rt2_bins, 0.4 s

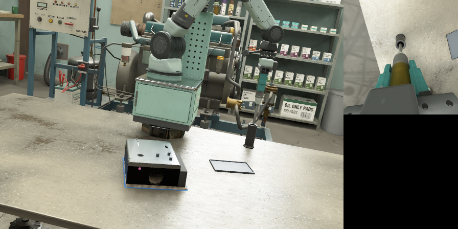R -23 381 267, 0 0 -100, 100 6 0, 33. Camera 1536 284 501, -95 -16 -26, -20 97 14

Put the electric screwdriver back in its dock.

0 128 127 115 128 128 128 254
